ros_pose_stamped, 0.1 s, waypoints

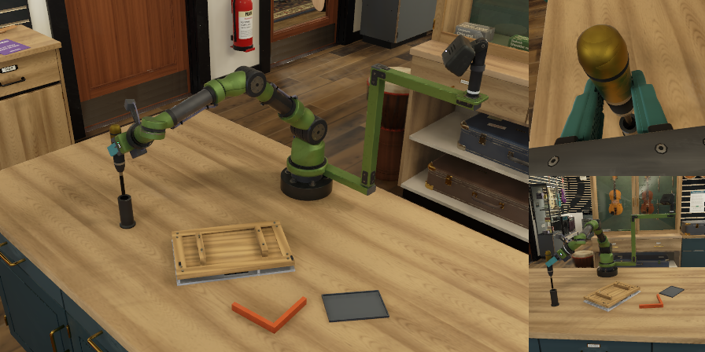R 538 -223 257, 0 -83 -56, -100 0 1, 31. Camera 1329 1145 1051, -61 -61 -50, -71 70 0
pose: {position: {x: 0.5377, y: -0.2232, z: 0.2567}, orientation: {x: 0.627, y: -0.624, z: 0.328, w: 0.332}}
gripper: {position: 0.0312}

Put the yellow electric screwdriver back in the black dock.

pose: {position: {x: 0.5373, y: -0.2233, z: 0.2467}, orientation: {x: 0.627, y: -0.623, z: 0.329, w: 0.332}}
gripper: {position: 0.0000}
